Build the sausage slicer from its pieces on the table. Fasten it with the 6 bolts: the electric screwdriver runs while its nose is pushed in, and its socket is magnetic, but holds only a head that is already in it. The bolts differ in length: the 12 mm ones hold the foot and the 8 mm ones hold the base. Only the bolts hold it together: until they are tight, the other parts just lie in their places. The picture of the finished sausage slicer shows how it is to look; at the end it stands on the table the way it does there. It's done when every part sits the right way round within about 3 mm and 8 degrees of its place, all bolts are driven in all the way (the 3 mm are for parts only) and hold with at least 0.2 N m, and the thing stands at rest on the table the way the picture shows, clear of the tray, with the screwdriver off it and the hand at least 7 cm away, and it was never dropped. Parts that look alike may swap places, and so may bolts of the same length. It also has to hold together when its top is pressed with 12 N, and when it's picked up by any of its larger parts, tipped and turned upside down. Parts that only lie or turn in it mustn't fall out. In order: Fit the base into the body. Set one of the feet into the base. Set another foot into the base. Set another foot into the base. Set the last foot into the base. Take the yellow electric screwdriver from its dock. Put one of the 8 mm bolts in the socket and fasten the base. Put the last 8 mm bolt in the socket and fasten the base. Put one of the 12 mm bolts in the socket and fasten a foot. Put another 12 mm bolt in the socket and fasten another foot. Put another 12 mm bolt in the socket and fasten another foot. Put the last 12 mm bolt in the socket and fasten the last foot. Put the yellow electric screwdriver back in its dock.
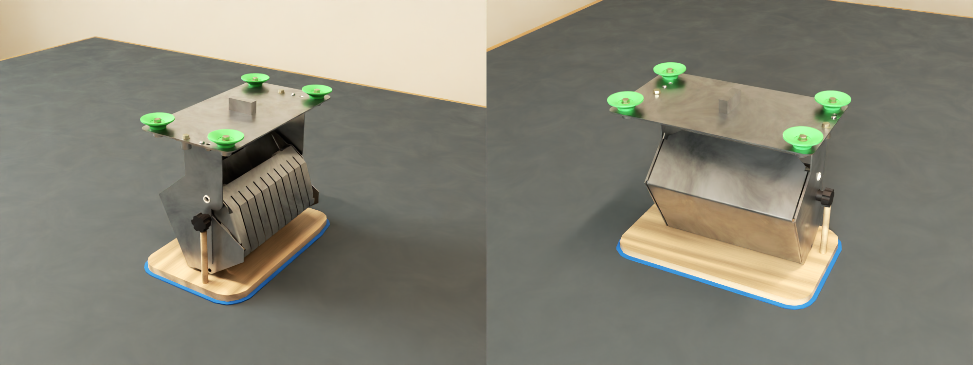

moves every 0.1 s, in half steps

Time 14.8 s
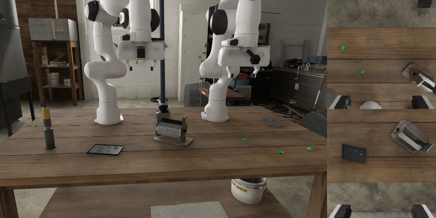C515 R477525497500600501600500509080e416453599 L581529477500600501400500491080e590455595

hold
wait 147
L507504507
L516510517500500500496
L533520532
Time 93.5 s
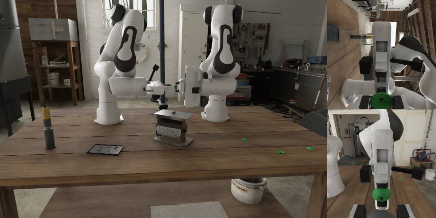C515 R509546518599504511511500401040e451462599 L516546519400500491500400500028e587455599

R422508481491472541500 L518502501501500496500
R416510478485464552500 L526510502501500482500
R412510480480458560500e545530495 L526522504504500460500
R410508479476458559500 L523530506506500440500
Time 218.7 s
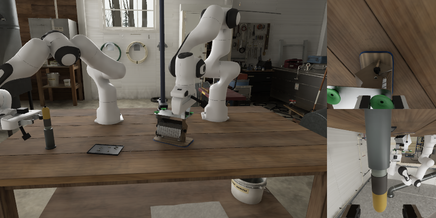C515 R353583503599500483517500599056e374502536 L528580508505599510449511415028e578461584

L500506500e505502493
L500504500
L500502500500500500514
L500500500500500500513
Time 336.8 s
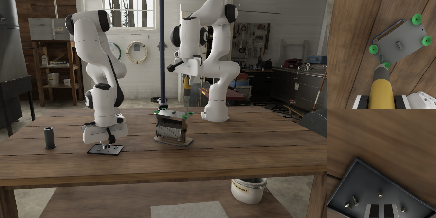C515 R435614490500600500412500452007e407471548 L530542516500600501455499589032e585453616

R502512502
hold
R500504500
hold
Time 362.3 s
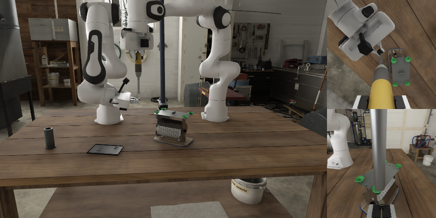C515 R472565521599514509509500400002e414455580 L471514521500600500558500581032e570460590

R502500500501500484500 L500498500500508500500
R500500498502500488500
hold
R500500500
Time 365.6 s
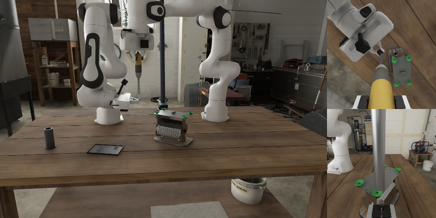C515 R472565521599508509509500400002e414457575 L471515521500600500560500580032e570460589

L506520499
L504518499
L503516496
L500510498
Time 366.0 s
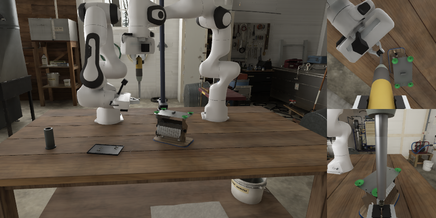C515 R472565521599508509509500400002e414457575 L472519520500600500560500580032e571460590

L500506500
L500504500
L498502500
hold
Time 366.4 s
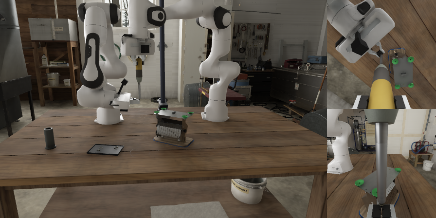C515 R472565521599508509509500400002e414457575 L472520520500600501560500580032e571460589

L496500499
Le503502492
L496498499
R500500500500500502500
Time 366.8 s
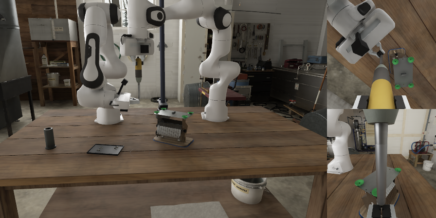C515 R472565521599508509509500400002e414457575 L471520520500600501560499580032e571461588

R498500502499500506500 L498498500498492502500
R498500502498500510500 L500498500498482502500
R500500502498500512500 L500498500500468502500
R500500500498500512500 L500498500500456500500
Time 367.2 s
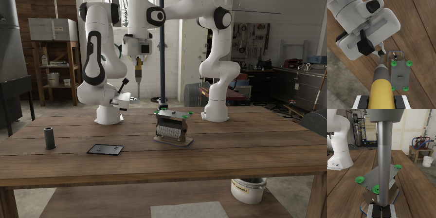C515 R472565521599515509509500400002e414455579 L471520520500600500544500590032e571461588

R498500500499500508500 L500498500500450500500
L500498500500450500500
L500498500500452500500
L500498500500452500500
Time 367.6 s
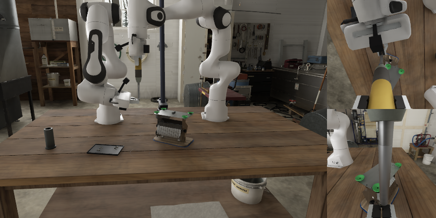C515 R471565521598517509509500400002e415455581 L471520520500600500512500599032e570460589

L500498500500450500500
L502500500502450500500
L500500500502452500500
L500498500500450500500
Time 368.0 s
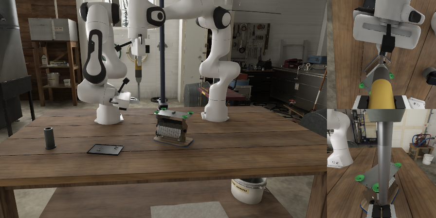C515 R471565521598517509509500400002e414455581 L471520520500600500470500595032e570460589

L498498500500450500500
L498498500500450500500
L500500500500448500500
L502498500500448500500
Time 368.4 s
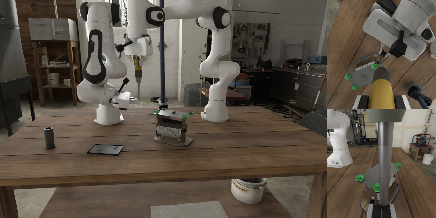C515 R471565521598517509509500400002e414455581 L471520520500600500435500576032e569460590

L502498500500446500500
L500498502502456500500
L500498500500492500500
L500500498500528500500
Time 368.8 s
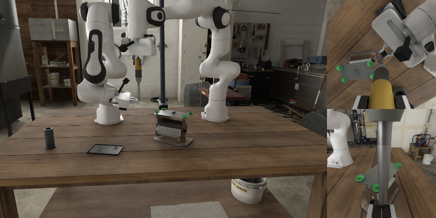C515 R471565521598517509509500400002e414455581 L471520521500600500423500563032e569460590

L500500500500544500500
L500500500500546500500
L500500500500544500500
L500500500500540500500
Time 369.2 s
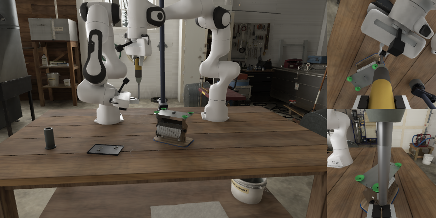C515 R471565521598517509509500400002e414455581 L471521520500600501448500586032e570460590

R500498500 L500500500500524500500
hold
hold
hold
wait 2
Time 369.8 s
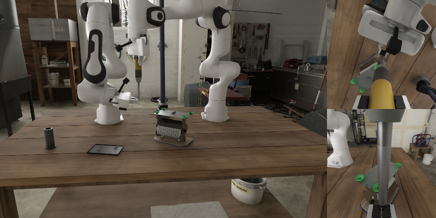C515 R471565521598517509509500400002e415455581 L471520520500600501454499589032e570460590

L500490500
L498480500498496500500
L498474500498480500500
L498476500500462500500
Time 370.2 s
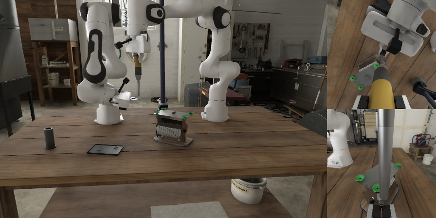C515 R471565521598517509509500400002e415455581 L471517520500600500449500586032e570460590

R502502500501500494500 L500482500502448500500
R504502501502500488500 L500484502502442500500
R504500501503500484500 L500486502500454500500
R502498498501500484500 L500488502500470500500
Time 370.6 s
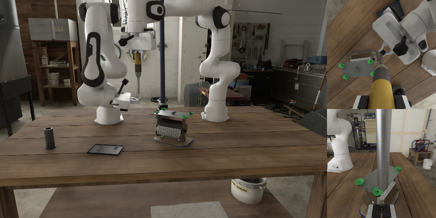C515 R472565521599509509509500400002e414456577 L471514521500600500419500558032e569460590

R502498498501500484500 L500494502500486500500
R502500500503500484500
hold
R500500500501500496500 L500498500500500500500
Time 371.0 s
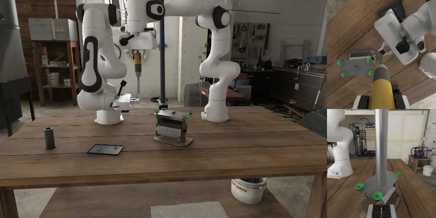C515 R472565521600500509509500400002e413458571 L471514521500600500416500555032e569460591

hold
hold
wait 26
L502504500
L504514499
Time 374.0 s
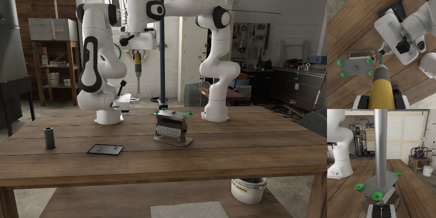C515 R472565521600500509509500400002e413458570 L471514521500600500416500555032e569460591

L504520499
L504522499
L502516500
L502512502
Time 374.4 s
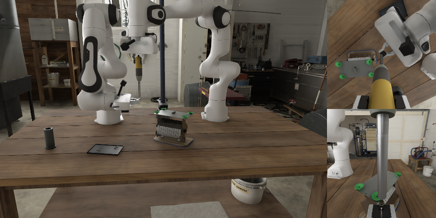C515 R472565521600500509509500400002e413458570 L472519521500600500416500555032e570460591

L500508502
hold
L500502500
hold
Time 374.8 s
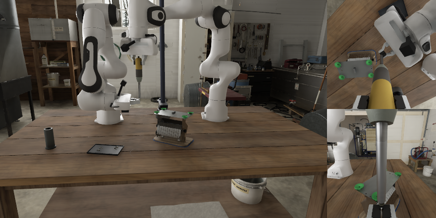C515 R472565521600500509509500400002e413458570 L472520521500600500416500555032e570460591

L498500500
L496500499
L496500499
hold
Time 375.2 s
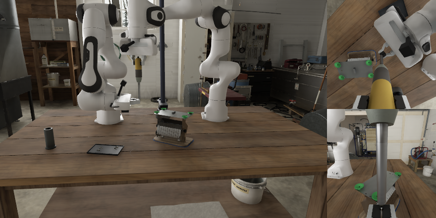C515 R472565521600500509509500400002e413458570 L471520521500600500416500555032e569460590

R500500500499500508500 L498498500500504502500
R498500500499500516500 L498498500500512502500
R498498500498500522500 L500498500500528500500
R498500500496500524500 L502500500500542500500
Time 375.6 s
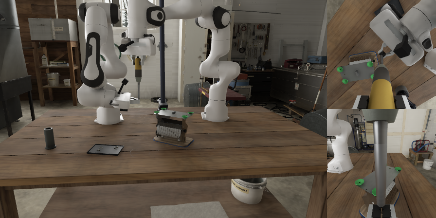C515 R472565521599512509509500400002e414456576 L471520521500600501426500567032e569460590

R498498500497500516500 L502500500498548500500
R498498500499500508500 L502498500498548500500
L502500500500548500500
L502500500500550500500
